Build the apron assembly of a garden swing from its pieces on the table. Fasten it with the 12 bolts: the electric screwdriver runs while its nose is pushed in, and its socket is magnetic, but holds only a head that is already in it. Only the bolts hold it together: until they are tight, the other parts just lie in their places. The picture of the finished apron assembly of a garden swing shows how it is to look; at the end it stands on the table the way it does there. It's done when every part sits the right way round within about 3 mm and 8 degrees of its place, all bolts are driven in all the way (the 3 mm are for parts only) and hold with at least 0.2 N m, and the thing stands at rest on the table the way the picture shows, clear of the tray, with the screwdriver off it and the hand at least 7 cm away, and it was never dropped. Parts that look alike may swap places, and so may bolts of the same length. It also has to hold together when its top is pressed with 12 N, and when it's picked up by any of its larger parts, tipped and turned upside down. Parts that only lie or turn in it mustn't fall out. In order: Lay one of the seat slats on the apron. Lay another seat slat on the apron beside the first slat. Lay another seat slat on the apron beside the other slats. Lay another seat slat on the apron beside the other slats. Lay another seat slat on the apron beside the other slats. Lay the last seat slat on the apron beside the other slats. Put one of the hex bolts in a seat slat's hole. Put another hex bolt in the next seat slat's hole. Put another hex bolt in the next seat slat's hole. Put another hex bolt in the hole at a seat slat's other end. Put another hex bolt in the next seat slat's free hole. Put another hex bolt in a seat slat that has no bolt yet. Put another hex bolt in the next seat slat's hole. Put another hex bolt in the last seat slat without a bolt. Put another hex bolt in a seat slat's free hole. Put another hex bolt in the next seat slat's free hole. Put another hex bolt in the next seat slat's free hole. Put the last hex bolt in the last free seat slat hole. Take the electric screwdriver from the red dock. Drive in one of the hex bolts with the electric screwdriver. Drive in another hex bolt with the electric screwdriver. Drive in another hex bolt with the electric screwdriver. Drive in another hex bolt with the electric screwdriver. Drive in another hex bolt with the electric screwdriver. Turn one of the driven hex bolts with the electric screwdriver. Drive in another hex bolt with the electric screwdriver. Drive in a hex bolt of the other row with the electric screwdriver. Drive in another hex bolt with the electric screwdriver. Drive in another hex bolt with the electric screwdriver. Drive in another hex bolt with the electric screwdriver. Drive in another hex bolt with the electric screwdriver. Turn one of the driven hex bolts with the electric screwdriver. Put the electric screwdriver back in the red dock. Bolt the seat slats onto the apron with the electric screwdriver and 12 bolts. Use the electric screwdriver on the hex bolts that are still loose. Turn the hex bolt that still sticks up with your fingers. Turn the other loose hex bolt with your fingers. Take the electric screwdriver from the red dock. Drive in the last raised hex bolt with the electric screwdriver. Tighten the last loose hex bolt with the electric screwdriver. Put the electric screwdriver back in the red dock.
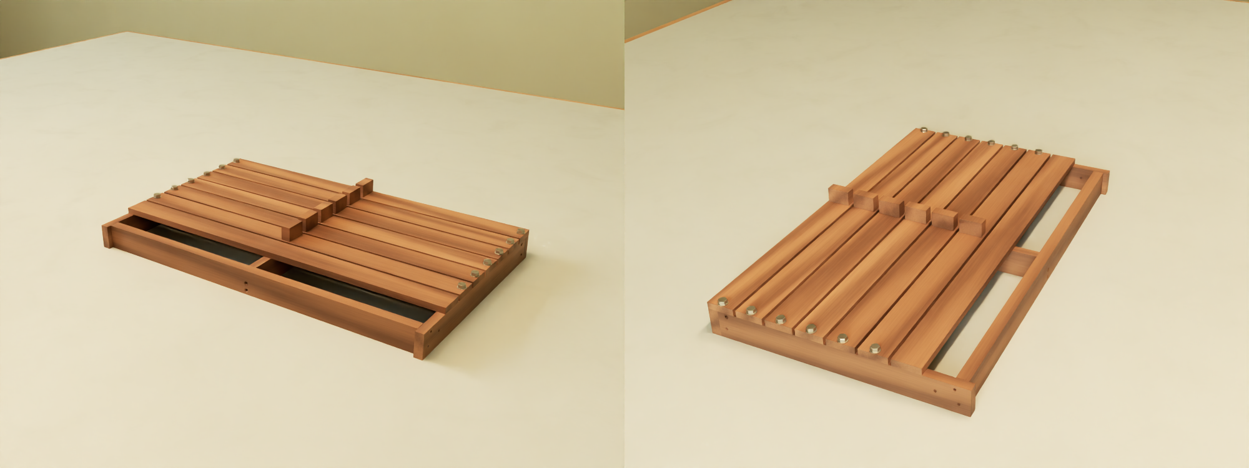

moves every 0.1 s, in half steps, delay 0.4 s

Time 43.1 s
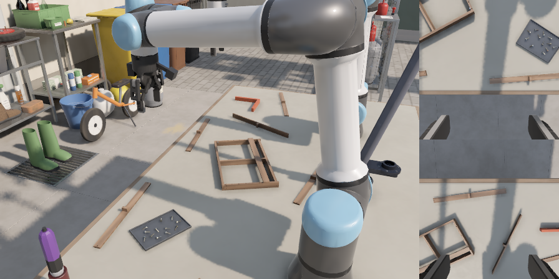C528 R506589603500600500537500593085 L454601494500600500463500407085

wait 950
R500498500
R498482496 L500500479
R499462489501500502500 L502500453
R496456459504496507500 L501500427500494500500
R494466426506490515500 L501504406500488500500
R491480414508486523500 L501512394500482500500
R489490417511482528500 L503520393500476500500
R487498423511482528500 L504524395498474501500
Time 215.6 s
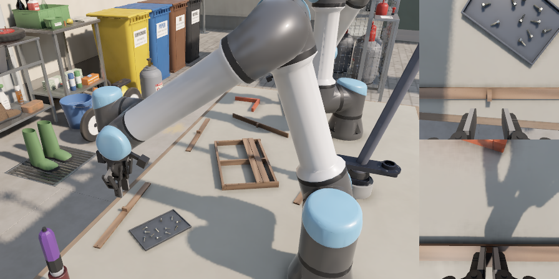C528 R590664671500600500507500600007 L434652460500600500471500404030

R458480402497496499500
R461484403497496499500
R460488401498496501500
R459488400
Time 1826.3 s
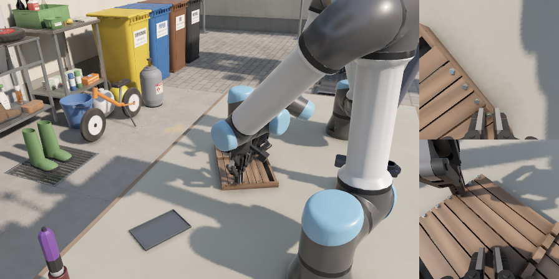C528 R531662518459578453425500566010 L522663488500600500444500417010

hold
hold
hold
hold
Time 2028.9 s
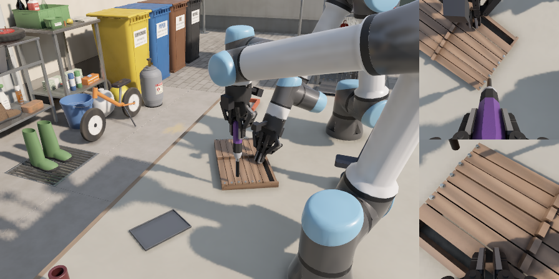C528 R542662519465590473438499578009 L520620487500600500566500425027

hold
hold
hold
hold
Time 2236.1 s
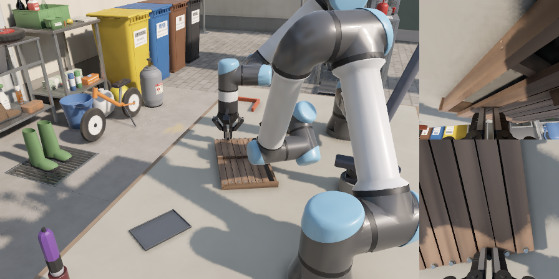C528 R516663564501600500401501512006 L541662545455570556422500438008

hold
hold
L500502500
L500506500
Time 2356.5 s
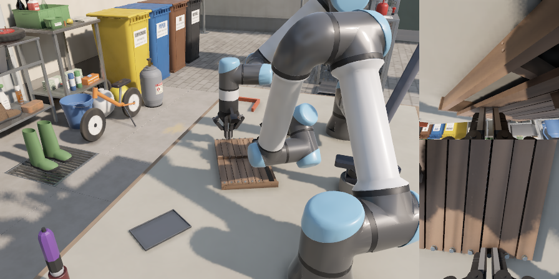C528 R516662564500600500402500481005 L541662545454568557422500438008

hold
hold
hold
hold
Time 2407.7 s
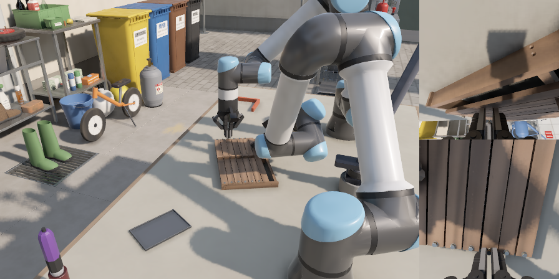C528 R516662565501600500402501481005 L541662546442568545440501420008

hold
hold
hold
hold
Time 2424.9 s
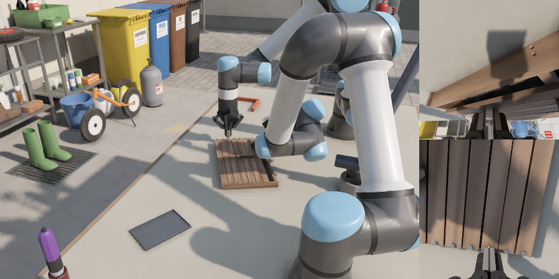C528 R516661565501600500402501481000 L541662546441568544440501420008

hold
hold
hold
R501508502
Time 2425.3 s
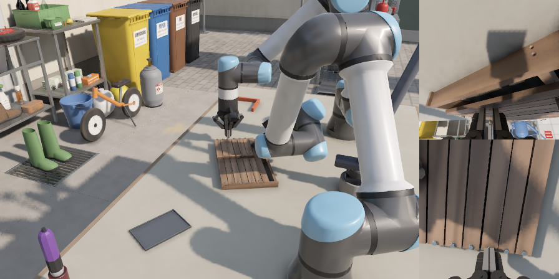C528 R516661565501600500402501481000 L541662546441568544440501420008

hold
hold
hold
hold
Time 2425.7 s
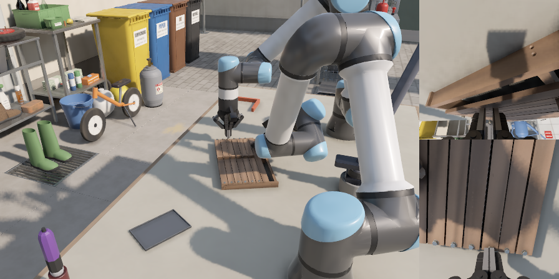C528 R516661565501600500402501481000 L541662546441568544440501420008

hold
hold
R501506502
hold
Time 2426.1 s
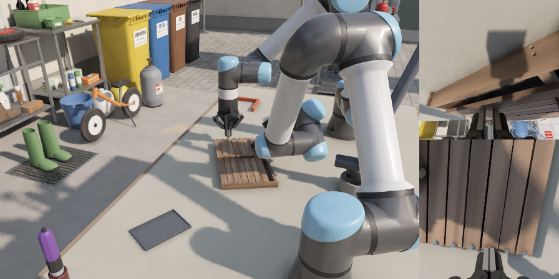C528 R516661565501600500402501481000 L541662546441568544440501420008

hold
hold
hold
hold
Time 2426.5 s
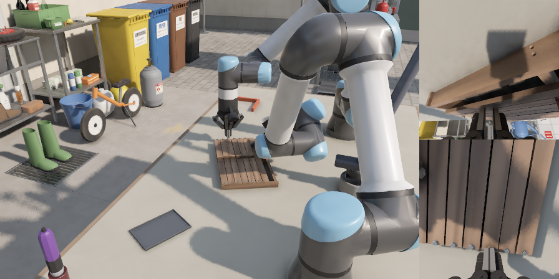C528 R516661565501600500402501481000 L541662546441568544440501420008

hold
hold
hold
hold
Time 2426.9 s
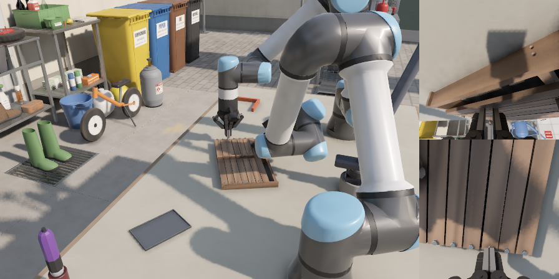C528 R516661565501600500402501481000 L541662546441568544440501420008

hold
hold
hold
hold
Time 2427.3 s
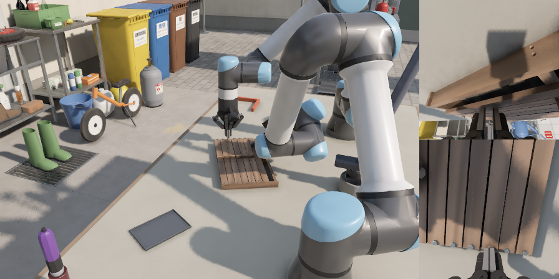C528 R516661565501600500402501481000 L541662546441568544440501420008

hold
hold
hold
hold
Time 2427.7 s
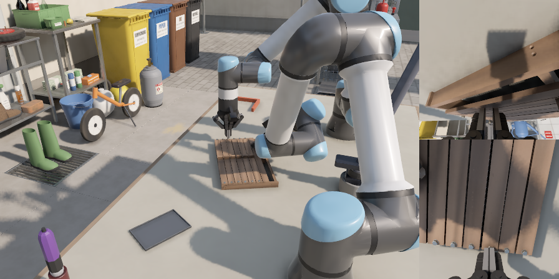C528 R516661565501600500402501481000 L541662546441568544440501420008

hold
hold
hold
hold
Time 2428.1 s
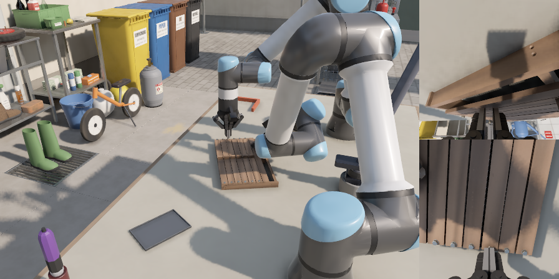C528 R516661565501600500402501481000 L541662546441568544440501420008

hold
hold
hold
hold
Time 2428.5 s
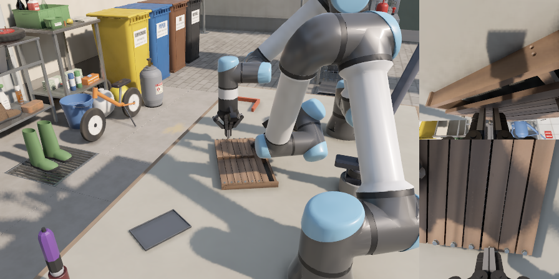C528 R516661565501600500402501481000 L541662546441568544440501420008

hold
hold
hold
hold
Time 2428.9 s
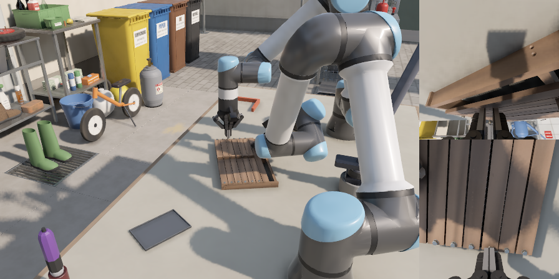C528 R516661565501600500402501481000 L541662546441568544440501420008

hold
hold
hold
hold
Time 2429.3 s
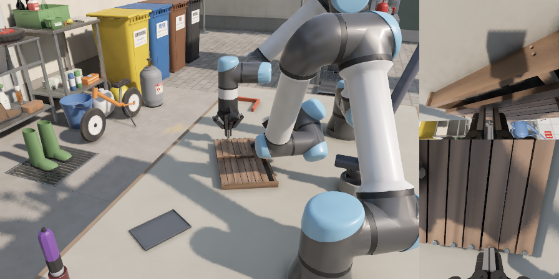C528 R516661565501600500402501481000 L541662546441568544440501420008

hold
hold
hold
hold
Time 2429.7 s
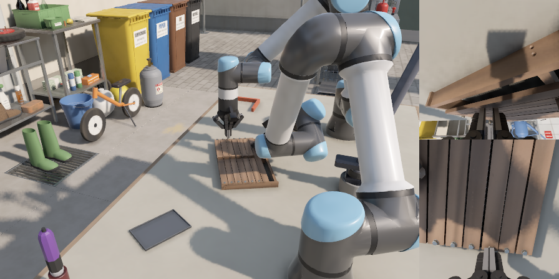C528 R516661565501600500402501481000 L541662546441568544440501420008

hold
hold
hold
hold
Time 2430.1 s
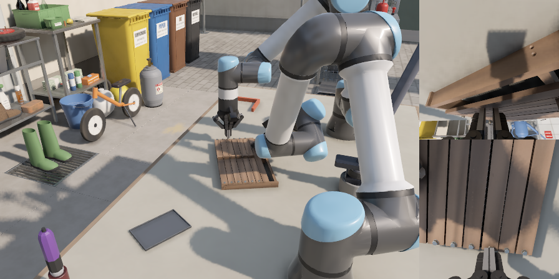C528 R516661565501600500402501481000 L541662546441568544440501420008

hold
hold
hold
hold
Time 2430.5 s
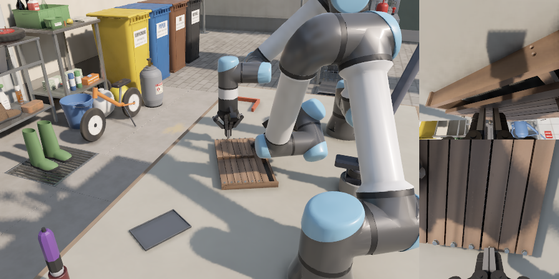C528 R516661565501600500402501481000 L541662546441568544440501420008

hold
hold
hold
hold
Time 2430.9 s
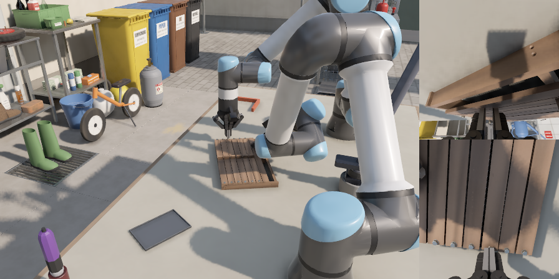C528 R516661565501600500402501481000 L541662546441568544440501420008

hold
R503504501
R503502501
R501498502
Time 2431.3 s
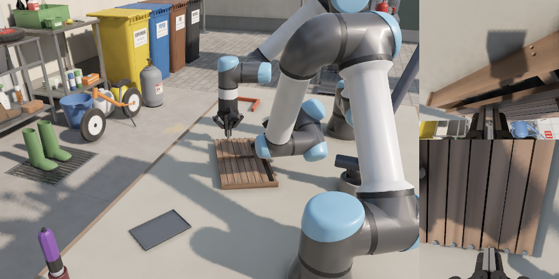C528 R516661565501600500402501481000 L541662546441568544440501420008

R501496502500500500511
R500494500
R500494500
R499494498
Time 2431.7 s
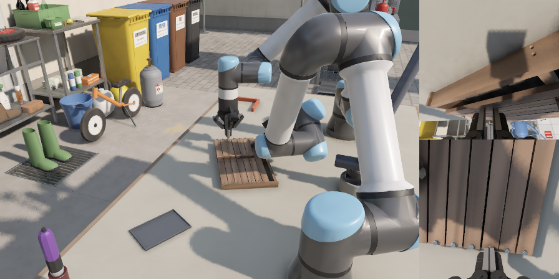C528 R516661565501600500402501481000 L541662546441568544440501420008

R500496496
R499498494
hold
R501500497
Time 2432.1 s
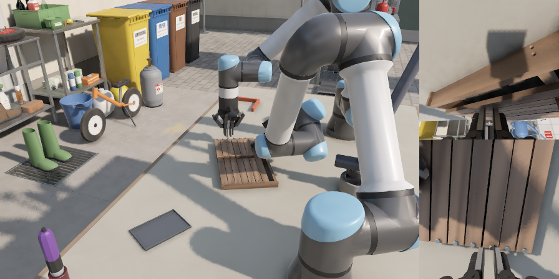C528 R516660565501600500402501481011 L541662546441568544440501420008

hold
hold
hold
hold
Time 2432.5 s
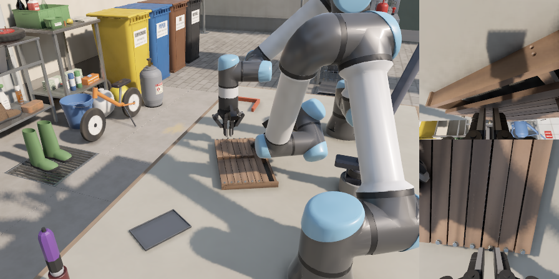C528 R516660564501600500402501481011 L541662546441568544440501420008

hold
hold
hold
hold
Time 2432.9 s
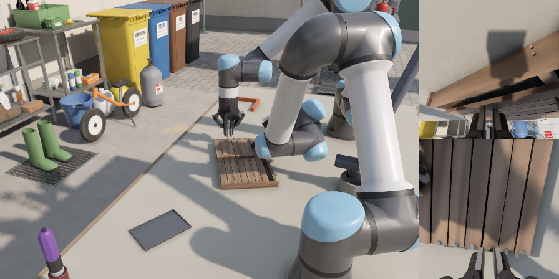C528 R516660564501600500402501481011 L541662546441568544440501420008

hold
hold
hold
hold
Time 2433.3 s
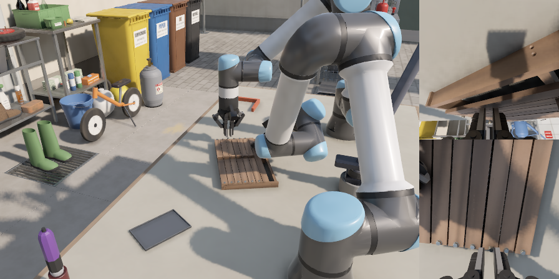C528 R516660564501600500402501481011 L541662546441568544440501420008

hold
hold
hold
hold
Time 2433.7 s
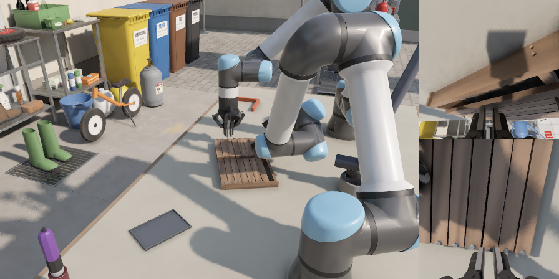C528 R516660564501600500402501481011 L541662546441568544440501420008

hold
hold
hold
hold
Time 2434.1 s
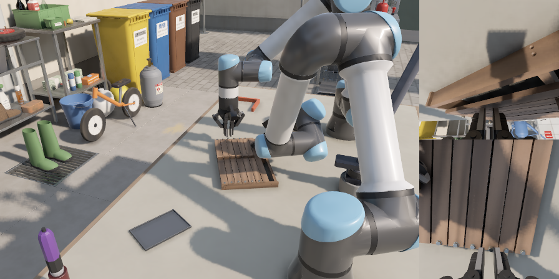C528 R516660564501600500402501481011 L541662546441568544440501420008

hold
hold
hold
hold
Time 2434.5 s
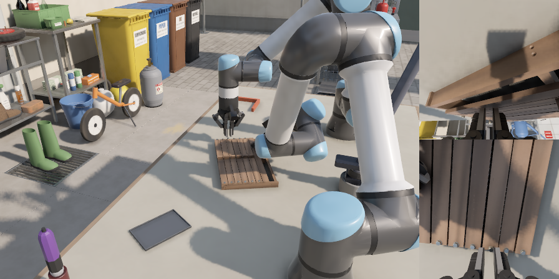C528 R516660564501600500402501481011 L541662546441568544440501420008

hold
hold
hold
hold
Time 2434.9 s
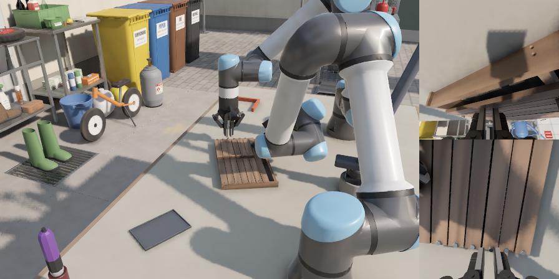C528 R516660564501600500402501481011 L541662546441568544440501420008

hold
hold
hold
hold
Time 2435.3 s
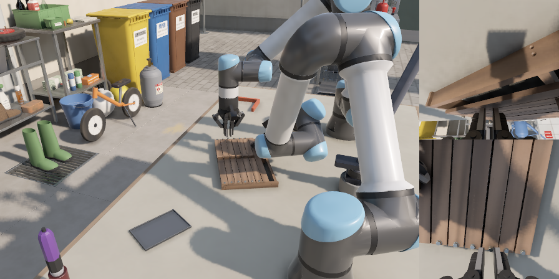C528 R516660564501600500402501481011 L541662546441568544440501420008

hold
hold
hold
hold
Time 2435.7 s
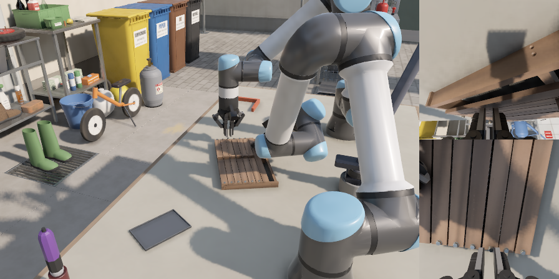C528 R516660564501600500402501481011 L541662546441568544440501420008

hold
hold
hold
hold
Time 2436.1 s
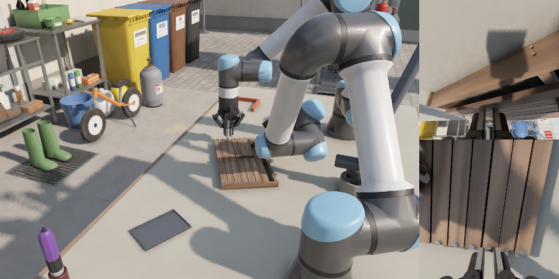C528 R516660564501600500402501481011 L541662546441568544440501420008

hold
hold
hold
hold
